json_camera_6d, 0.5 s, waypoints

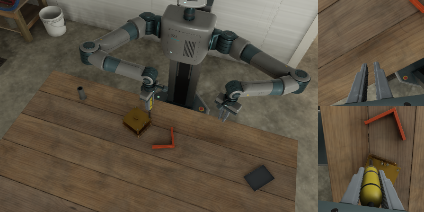R -54 -3 1511, -3 56 83, -48 72 -50, 31. L 349 68 1480, -3 57 82, -77 -54 35, 14. Base. Camera 1468, 2 -57 -82
{"right": {"position": [-0.054, -0.003, 1.511], "rotation": [0.878, 0.411, -0.244, -0.477, 0.722, -0.501], "gripper": 0.031}, "left": {"position": [0.349, 0.068, 1.480], "rotation": [-0.639, 0.624, -0.450, -0.769, -0.538, 0.345], "gripper": 0.014}, "base": [0.000, 0.000, 0.000]}

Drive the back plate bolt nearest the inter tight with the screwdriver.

{"right": {"position": [-0.083, -0.035, 1.512], "rotation": [0.878, 0.411, -0.244, -0.477, 0.722, -0.501], "gripper": 0.000}, "left": {"position": [0.349, 0.068, 1.481], "rotation": [-0.639, 0.624, -0.449, -0.769, -0.538, 0.346], "gripper": 0.014}, "base": [0.000, 0.000, 0.000]}
